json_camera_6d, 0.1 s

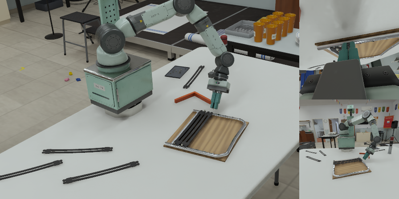R 303 31 1926, -23 97 -7, 87 17 -46, 6. Camera 1006, -8 -88 -47
{"arm": {"position": [0.303, 0.031, 1.926], "rotation": [0.440, 0.162, 0.883, 0.869, 0.171, -0.464], "gripper": 0.006}}

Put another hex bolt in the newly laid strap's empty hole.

{"arm": {"position": [0.298, 0.037, 1.923], "rotation": [0.440, 0.162, 0.883, 0.869, 0.171, -0.464], "gripper": 0.003}}
